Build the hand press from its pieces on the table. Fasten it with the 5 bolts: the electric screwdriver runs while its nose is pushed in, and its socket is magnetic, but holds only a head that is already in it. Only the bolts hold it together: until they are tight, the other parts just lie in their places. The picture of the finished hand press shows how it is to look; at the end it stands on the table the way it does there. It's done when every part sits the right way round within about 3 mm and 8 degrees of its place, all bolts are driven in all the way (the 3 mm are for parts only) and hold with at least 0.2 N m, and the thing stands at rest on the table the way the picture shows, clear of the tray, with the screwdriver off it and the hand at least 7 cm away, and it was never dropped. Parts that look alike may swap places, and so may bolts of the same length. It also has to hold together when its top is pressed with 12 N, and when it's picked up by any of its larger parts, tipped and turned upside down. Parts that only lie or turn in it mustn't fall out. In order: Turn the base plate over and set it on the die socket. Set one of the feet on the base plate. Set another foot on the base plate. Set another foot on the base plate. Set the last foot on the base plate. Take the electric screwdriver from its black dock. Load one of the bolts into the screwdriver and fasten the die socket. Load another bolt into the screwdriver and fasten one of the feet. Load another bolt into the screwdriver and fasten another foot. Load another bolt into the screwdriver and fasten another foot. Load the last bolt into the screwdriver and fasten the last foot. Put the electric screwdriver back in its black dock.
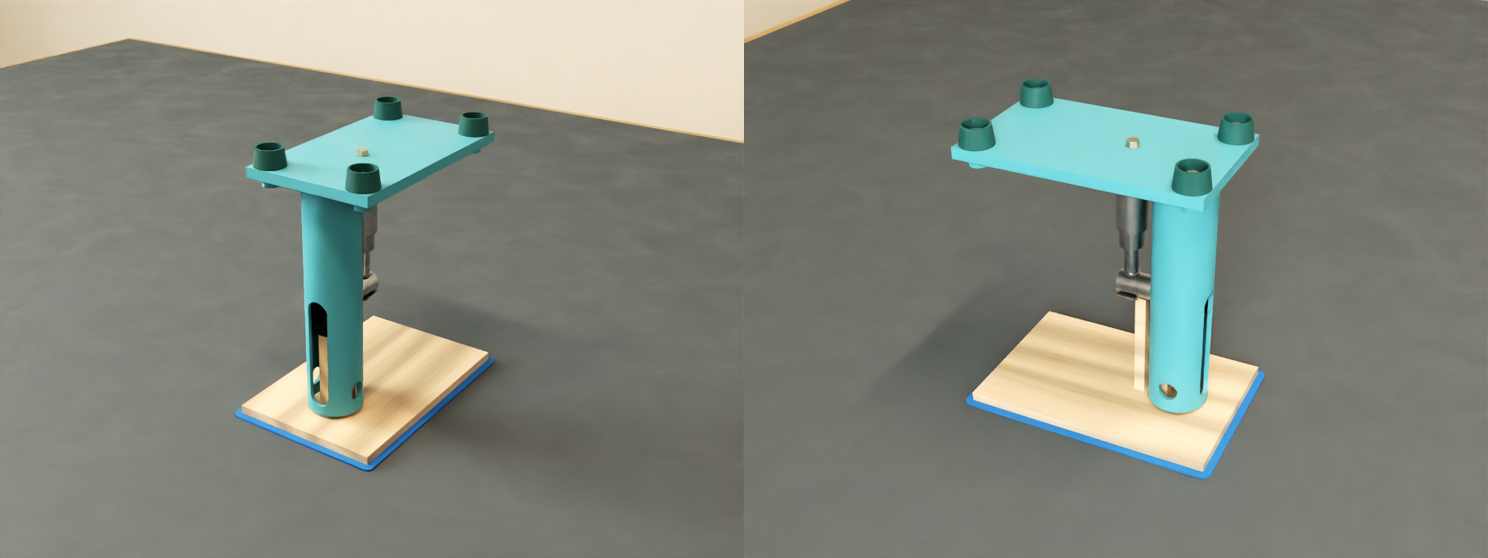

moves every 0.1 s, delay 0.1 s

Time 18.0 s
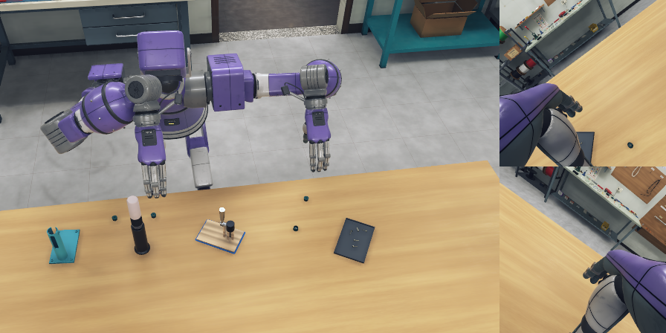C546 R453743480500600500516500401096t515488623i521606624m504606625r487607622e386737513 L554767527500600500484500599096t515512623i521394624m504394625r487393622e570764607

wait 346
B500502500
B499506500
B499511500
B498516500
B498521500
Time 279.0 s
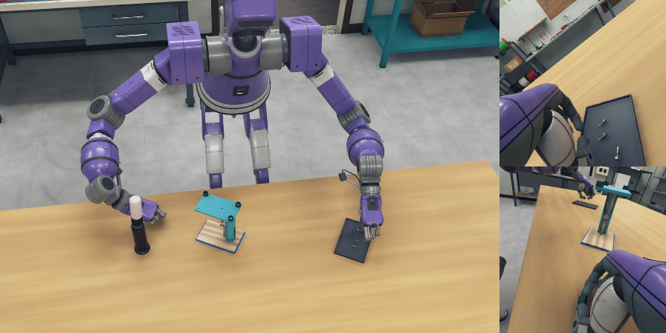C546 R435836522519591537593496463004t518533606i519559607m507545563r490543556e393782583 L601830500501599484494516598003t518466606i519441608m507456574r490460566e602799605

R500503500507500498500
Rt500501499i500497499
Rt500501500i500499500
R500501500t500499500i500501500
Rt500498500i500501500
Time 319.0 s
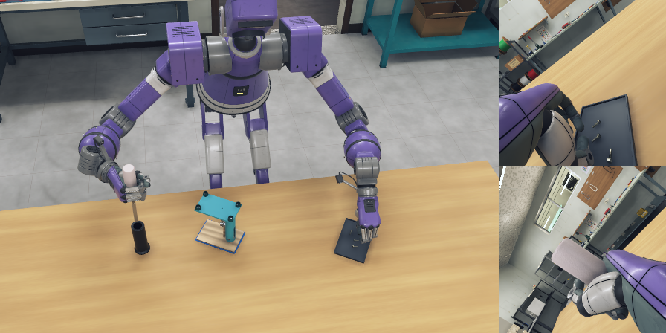C546 R446765491600499499499500400000t535562604i520536570m505536569r491532564e401792586 L598833499501599484492516598003t518466606i519441608m507456574r490460566e600800605

L495510499500499500500
L498508500
L499505500
hold
hold
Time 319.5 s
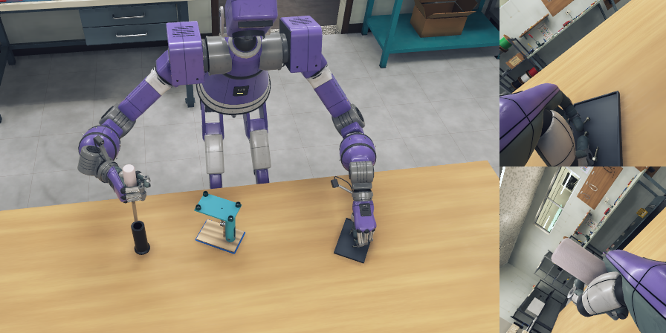C546 R446765491600500499499500400000t535562604i520536570m505536569r491532564e400792586 L596837499502599484490516598003t518466606i519441608m507456574r490460566e598803605

hold
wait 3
L500501500
L500502500
L500503500
Lt500498501i500502500
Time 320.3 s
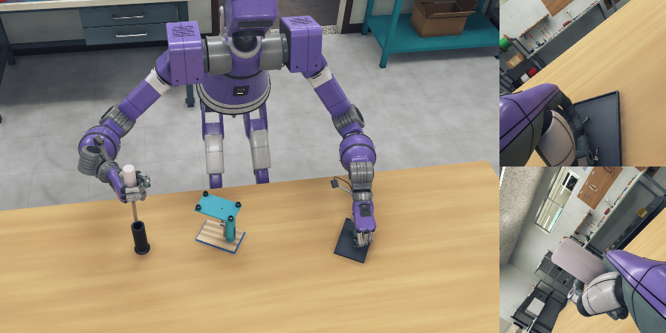C546 R446765491600500499499500400000t535562604i520536570m505536569r491532564e400792586 L596837499502599484491516598003t518466606i519441608m507456574r490460566e598803605

Lt500498500i500502499
L500503500t500496499i500505498m500500498r500500498
Lt501494497i501506496m500500497r500500497
L500502501t501497499i501504498m500500497r500500497
L500502502501499500500t501496499i501503499m500500497r500500497
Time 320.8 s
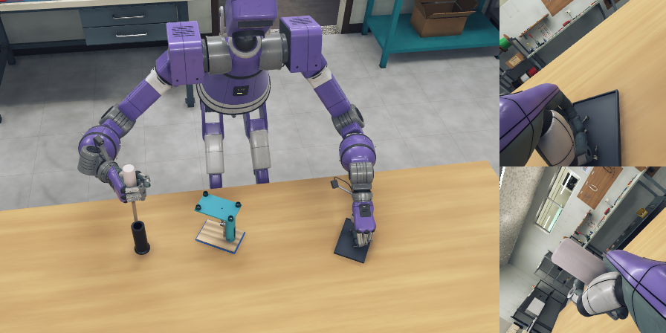C546 R446765491600500499499500400000t535562604i520536570m505536569r491532564e400792586 L596837499502599484491516598000t518460604i519446605m507456572r490460564e597803605

L500502504t500500501i500500501m500500497r500500497
Ri501511488 L500502505501500500500i500501501m500500497r500500497
L500502506t500499500m500500497r500499498
L500503506501500500500i500503499
Rm500509487 L500503505502500500500t500498500i500504498r500499499
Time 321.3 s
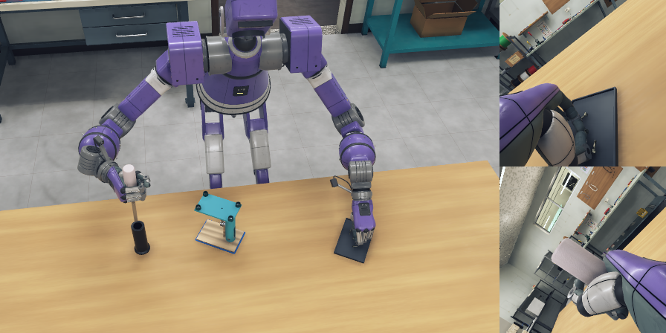C546 R446765491600500499499500400000t535562604i520536570m505536569r491532564e400792586 L596838501502599485490515598000t518459604i519446607m507456567r490459560e598803606

L500503505503500500500t500498500m500500499
L500503505504500500500i501504498r500499499
Lm500499498r500499499
L500503502502500501500t500499501i500503499m500500499
Li500503499m500500501r500501501
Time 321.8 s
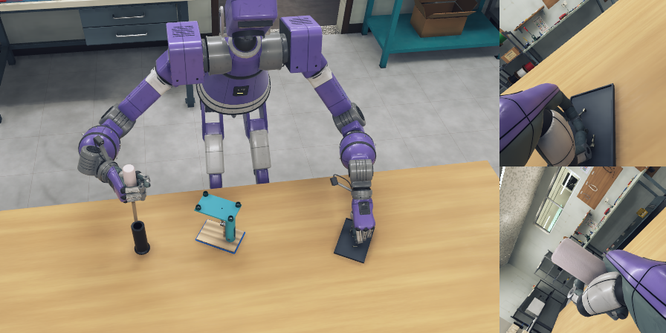C546 R446765491600500499499500400000t535562604i520536570m505536569r491532564e400792586 L596838503502599489490511599000t518459604i519446607m507455565r490457558e598802606

hold
Lm500500502
Ri500510487r500508488 L500504501r500500501
hold
hold
hold
hold
Ri501510487
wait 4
R503499501500499501500 L500501501
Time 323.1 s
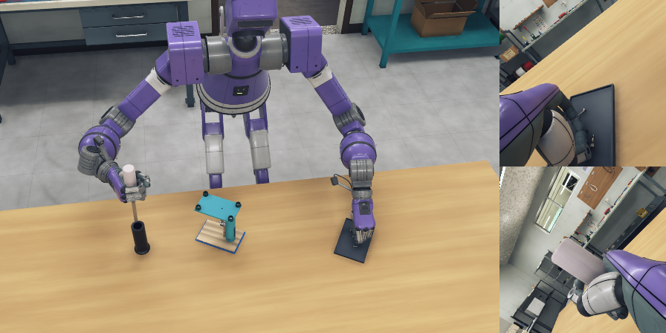C546 R446765491600500499499500400000t535562604i520536570m505536569r491532564e400792586 L596838503501599490490510599000t518459605i519446607m507456567r490458560e599802606

R508497503500498501500m501509486 L500497501500501501500
R517495506500495500500 L499490502499502505500
R527494509500492499500 L496482503497503511500i501504498
R535493510500490499500 L492480505496504516500t500498499
R539492512500489499500 L487482506495505520500t500497498i501505497m500500499r500500499e502501510
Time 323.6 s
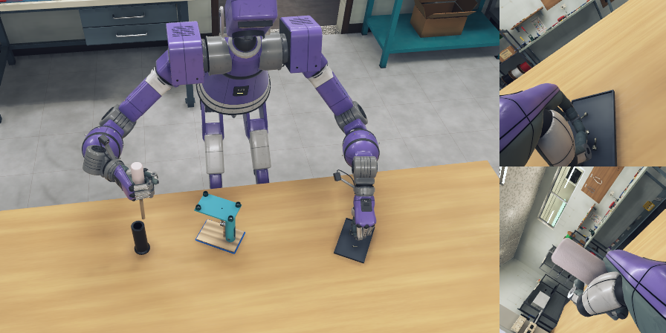C546 R453763493600499506506500400000t535562604i520536570m506536569r491532564e401792584 L595833504492599488492511599000t518460606i519446607m507456567r490458560e600801607

R541491513500488499500 L484483508494505523500t500496498
R541491514501488499500 L482485508494504524500t500495498i501506497m500500498r500499498
R541490514501488499500 L482485508494503524500i501506496m500500498r500499498
R541489514500488499500m500509487e510500484 L481485508493502525500t501494497m500499498r500499498
R540489513500489499500 L481485509493500524500m500499498
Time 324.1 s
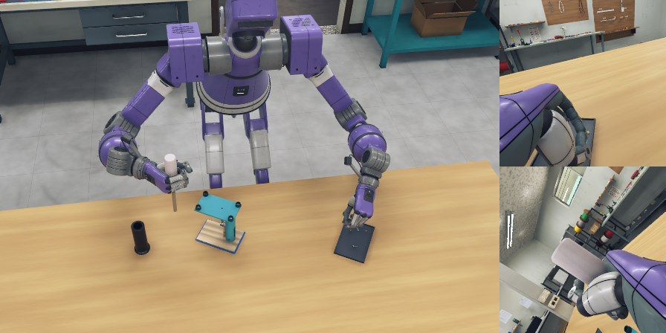C546 R474759501596495528528501404000t535562604i520536570m506536569r491532564e406794577 L584824508453586481493518598000t518460606i519447607m507456565r490458558e600803613

R541491512501489498500 L481486509494500524500r500500499
R542491513500488498500 L480486509494499525500r500500499
R541490513500488499500 L481486509494497525500
R540490514500488499500 L480486509495496524500
R541490514500488499500 L479486509495496524500m500500499
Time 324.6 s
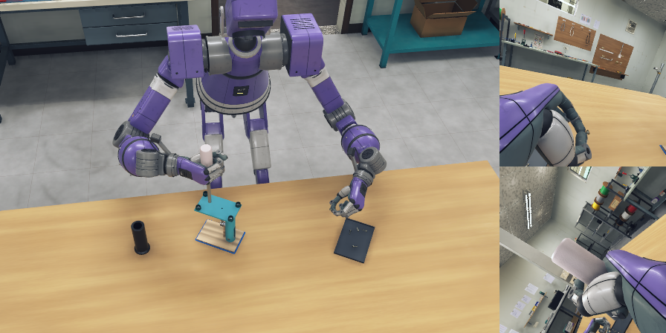C546 R496753509587492549549500413000t535562604i520536570m506536569r491532564e415795567 L573815512421554471481525595000t518459606i519447607m507455563r490457556e591809620

R542490514500489499500 L479487508495495524500
R542490513500489499500 L479488508495494524500
R542490513500489499500 L478487508496493523500
R542491513500489499500 L478487508497492523500e465509517
R542491514500489498500m499509487 L478488508497492522500e473504520
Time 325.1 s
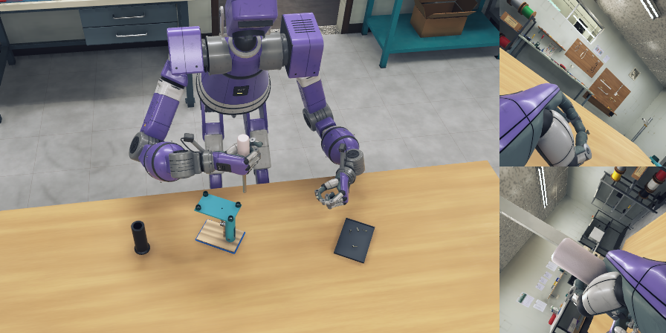C546 R519748517574489567567499426000t535562604i520536570m506536569r491532564e430795555 L561806516410512458461520590000t518459606i519447607m507455562r490457556e572817628

R543491515500489498500 L479488508497492521500e480501521
R543491515500488499500 L482490507498493517500e485500517
R544491514500488499500 L487493505499495512500i501507496
R542490513500489499500e533486485 L493496503500498507500e492500506
R538490513500490499500m500509487e527482485 L497498501
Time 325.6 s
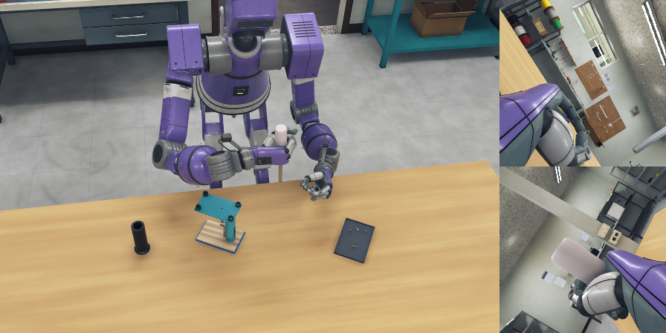C546 R541743525556485581582496443000t535562604i520536570m505536569r491532564e451792547 L551799519417481447445508583000t518459606i519447607m507455562r490457556e562818637

R530492510500492499500 L499500500500500501500
R521495507500495499500
R512497505500497500500 L500500500
hold
Rm501509487
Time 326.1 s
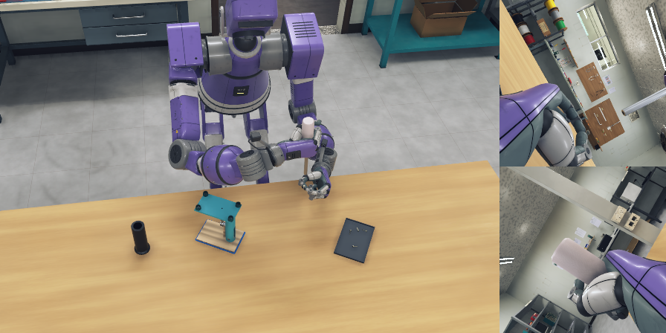C546 R555740530544484588589495455000t535562604i520536570m505536569r491532564e463786542 L551798519418479446444506583000t518460606i519447607m507455562r490457556e561818637

R499500500499501500500
hold
hold
R500499500
Rr499508489
hold
hold
hold
hold
Rm500509487
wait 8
Rr500509489
hold
hold
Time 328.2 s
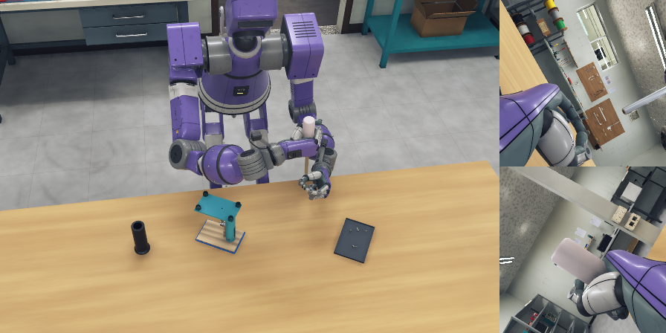C546 R555740530545484588589495454000t535562604i520536570m505536569r491532564e463787542 L551798519418479446444506583000t518460606i519447607m507455562r490457556e561818637

hold
hold
Rm499509487
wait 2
L500499500500502499500
L501498501501505499500
Rm500510487 L502496501503510499500
L502493500504516499500
L502490499505521499500
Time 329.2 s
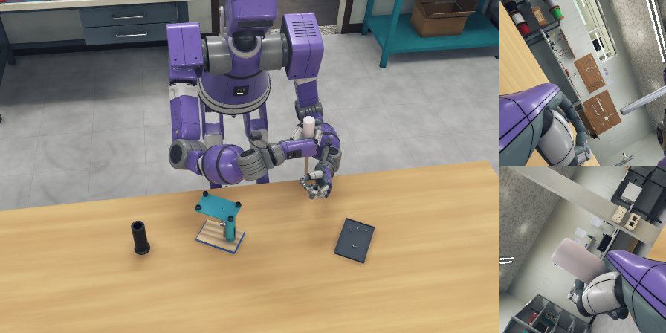C546 R555740530545484588589495454000t535562604i520536570m505536569r491532564e463787542 L551797520413481455454504588000t518460606i519447607m507455562r490457556e567817636

L502490499506523498500
Rm501509487 L502489500507524498500
L502489500507525498500
L502488500506523498500e534481468
L501488499505519498500
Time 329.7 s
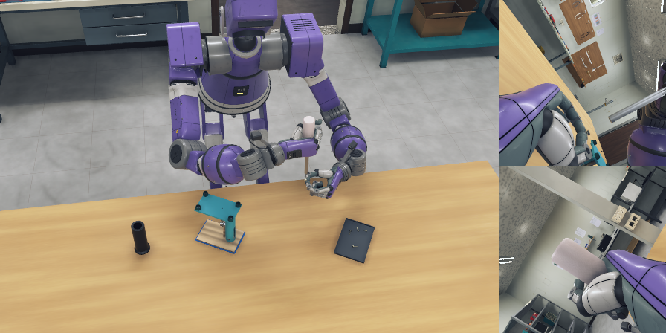C546 R555740530545484588589495454000t535562604i520536570m506536569r491532564e463787542 L551792521401487495496494600000t518460606i519447607m507455562r490457556e589810623

L501489499504513498500t500494497
L500491500502508499500
L500494500
hold
hold
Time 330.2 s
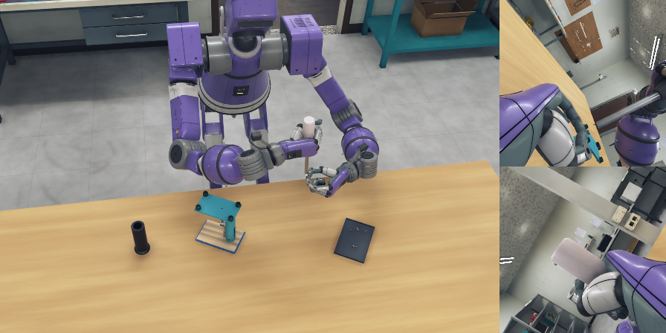C546 R555740530545484588589495454000t535562604i520536570m506536569r491532564e463786542 L552787522401488512513489599000t518460606i519447607m507455562r490457556e597805614

hold
hold
Rm500510487
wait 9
Rr499509489
hold
hold
hold
Rm499510487
hold
hold
hold
L500499500
Rm500510487 L499497498
L499496497
L499496497
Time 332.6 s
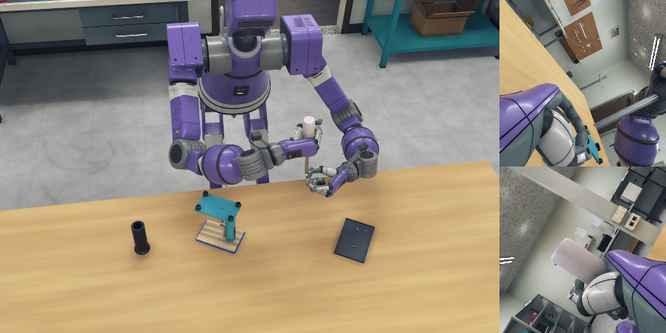C546 R555740530545484588589495454000t535562604i520536570m505536569r491532564e463786542 L551786521401488511513489599000t518460606i519447607m507455562r490457556e598804613

Rm501510488 L499496498
L499496499
L499496499
Ri501510487
L500498500
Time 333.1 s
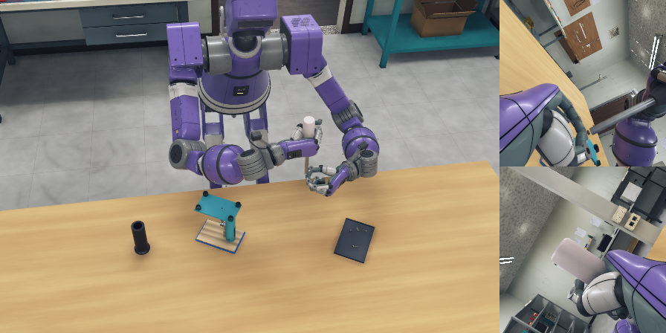C546 R555740530545484588589495454000t535562604i520536570m506536569r491532564e463786542 L551784520401488511513489599000t518460606i519447607m507455562r490457556e598804612

Rm500509487 L500498500
L499498500500497499500
L499499500499492499500
L500500501499488499500
L500500502499487499500
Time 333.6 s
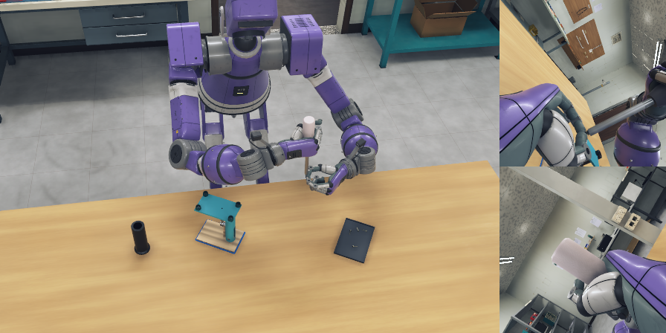C546 R555740530545484588589495454000t535562604i520536570m506536569r491532564e463786542 L551784520401490504505490599000t517460606i519447607m507455562r490457556e598804614

Rr500509489 L500499502499488499500
L499499501499487499500
L499499500499490499500
hold
L500499500500499500500
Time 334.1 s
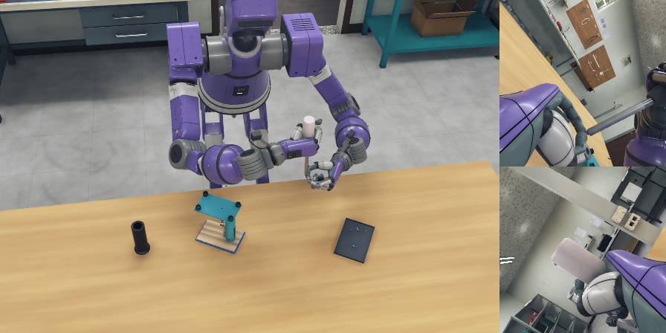C546 R555739530545484588589495454000t535562604i520536570m506536569r491532564e463786542 L550783519402492483484492598000t517460606i519447608m507455562r490457556e597805624

hold
R500500500
hold
hold
hold
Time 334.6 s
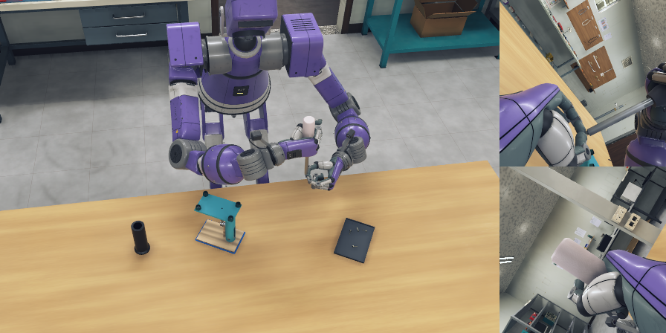C546 R555740530545484588589495454000t535562604i520536570m506536569r491532564e463786542 L551783519402491483484491598000t517460606i519447608m507455562r490457556e597805624

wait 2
L500500500500502500500
L500500499501507501500
L500500499501512501500
L501500499501514501500
L500500500501513501500
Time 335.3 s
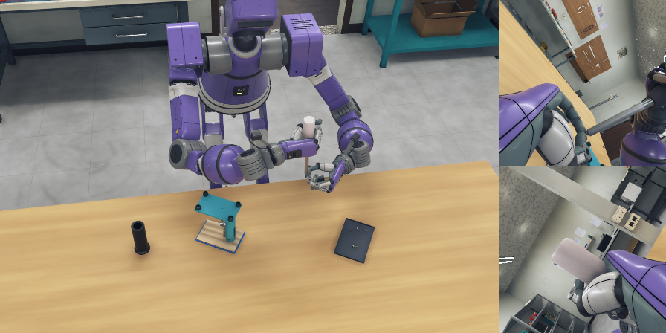C546 R555740530545484588589495454000t535562604i520536570m506536569r491532564e463786542 L551783520401490495496490599000t517460606i519447607m507455562r490457556e598805620

L500500500501513501500
L500500499501513501500
L500500499501514501500t502494497
L500499499501511501500
hold
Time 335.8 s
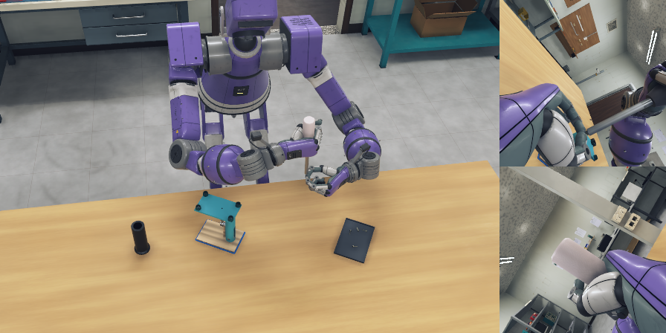C546 R555740530545484588589495454000t535562604i520536570m506536569r491532564e463786542 L551783520403488519521488597000t517460606i519447607m507455562r490457556e598803609

L500499500
hold
hold
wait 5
L500499500500499500500
Rr499508489 L500499500499494499500
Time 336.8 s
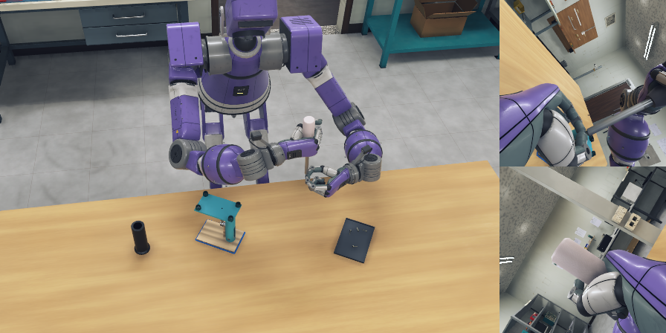C546 R555740530545484588589495454000t535562604i520536570m506536569r491532564e463786542 L551783520403487522523488597000t518460606i519447607m507455562r490457556e598802607

L500499501499489499500
L500500502499486499500
L500500502499486499500
Rm500509486 L500500501499486498500
L499500501499486498500
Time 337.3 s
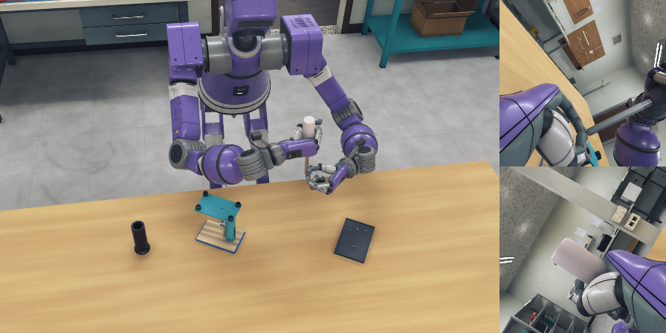C546 R555740530545484588589495454000t535562604i520536570m506536569r491532564e463786542 L551783520401489503504490599000t518460606i519447607m507455562r490457556e598804616

L499500501499486499500
L500501501499486499500
L500501501499487499500
L500501501499487499500e503497517
L499501501499486499500
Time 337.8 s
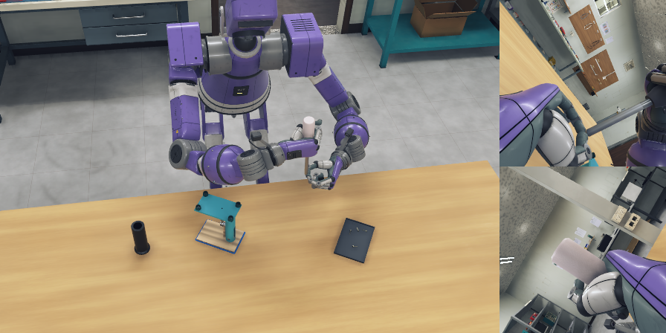C546 R555740530545484588589495454000t535562604i520536570m505535569r491532563e463786542 L551783519403492478478492597000t518460606i519447608m507455562r490457556e597805626

Rm500510487 L499500502499487499500
L500499501
L500499500
L500499500500500500500
L500500500
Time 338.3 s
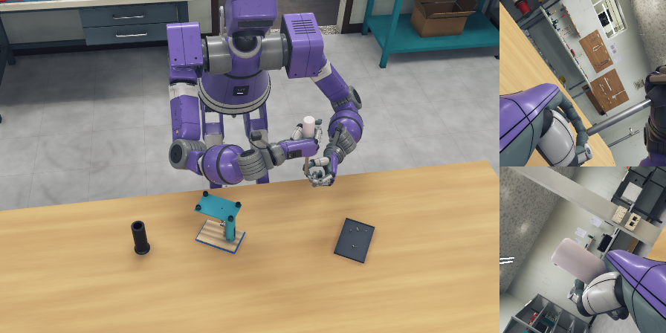C546 R555740530545484588589495454000t535562604i520536570m505535569r491532563e463786542 L551783519408493462462494592000t518460606i519448607m507455562r490457556e599803631

Rr500509490
hold
hold
Lt500494496
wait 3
Rm500510488
hold
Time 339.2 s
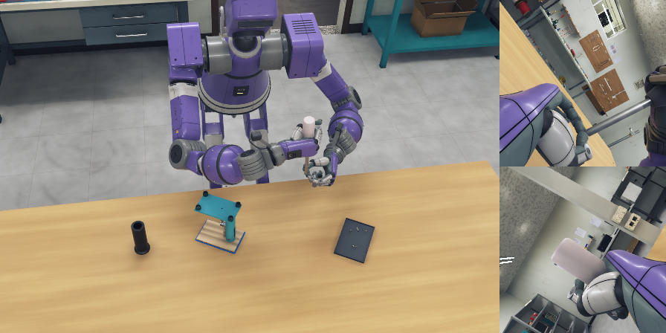C546 R555740530545484588589495454000t535562604i520536570m505536569r491532564e463786542 L551783519408493462462494592000t518460606i519448607m507455562r490457556e599803632

hold
Ri501510488
hold
hold
hold
hold
hold
hold
hold
Rm500509487
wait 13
Rr499508489
Ri501510487
hold
Rm501509487
hold
hold
Lt499493496
hold
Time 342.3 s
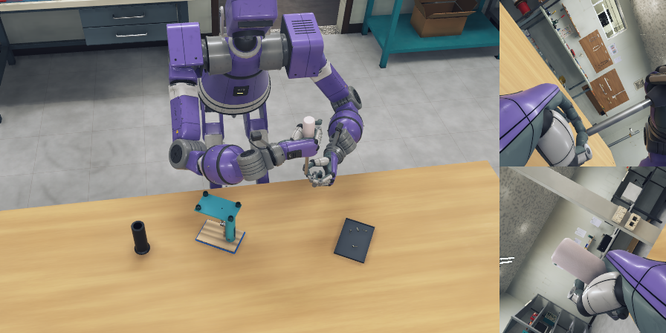C546 R555740530545484588589495454000t535562604i520536570m506536569r491532564e463786542 L551783519408493462462494592000t518460606i519448607m507455562r490457556e599803632

hold
Rm500509487 Li501506496
Rr500509489
hold
Lt501494496
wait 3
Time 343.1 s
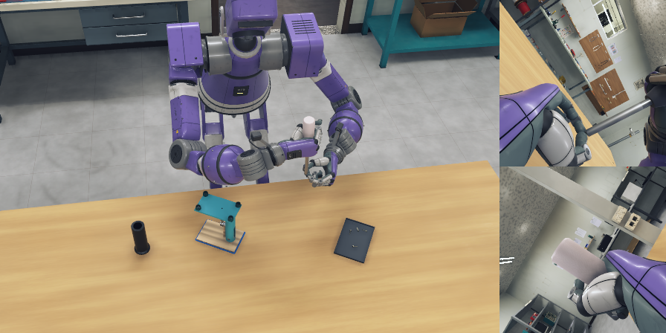C546 R555740530545484588589495454000t535562604i520536570m506536569r491532564e463786542 L551783519408493462462494592000t517460606i519448607m507455562r490457556e599803632

hold
hold
hold
Lt501493496
hold
Rm500509487
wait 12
Rr499509490
hold
hold
hold
hold
Li501505496
Lt501497498i501503498
Lt500501500i500500501
Li500499500
Lt500502500i500498500
Lt500503500i500497500
Lt500505500i499494500m500501504r500501503
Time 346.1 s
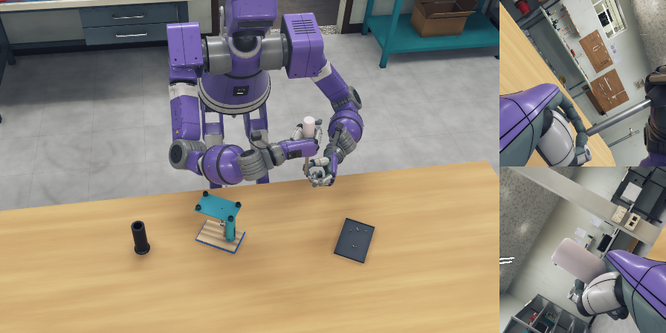C546 R555740530545484588589495454000t535562604i520536570m505536569r491532564e463786542 L551783519408493462462494592000t517461606i519447607m507455562r490457556e599803632

Lm500501506r500501505
Lm499500506r500501505
Lm499500506r500501505
Rm499509487 Lm500500502r500501505
R497500499 L503500501m500500502r500501504
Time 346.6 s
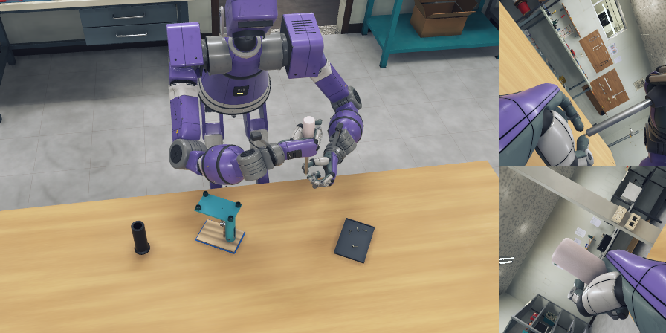C546 R555740530545484588589495454000t535562604i520536570m505536569r491532564e463786542 L551783519408493462462494592003t517466606i518440607m506456569r490459562e599803631

R491501498499500501500r500509489 L507501502500500498500m500500502
R480504495498501501500m500509487e482501500 L511501504500502494500
R469506492498501501500 L514500506501504489500m500500502
R461508490498502502500 L512501505501505484500m500500502
R457508491498501502500 L506501501501507479500
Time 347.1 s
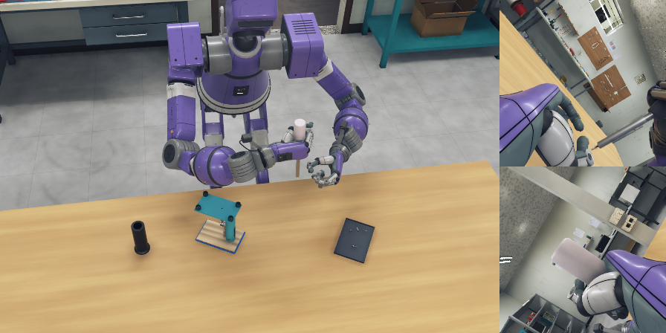C546 R547742528546485588588495453000t535562604i520536570m505536569r491532564e456787543 L555784521407501464464496593003t517466606i518440608m506456572r490460566e603799633

R454508490497501502500 L500502497502508476500
R454508489497502502500 L495505494502508475500
R455508489497502502500m501509487e468499507 L493506493502508476500
R453509490497501502500 L492506493502508475500
R455509490497501502500 L492506493502508475500
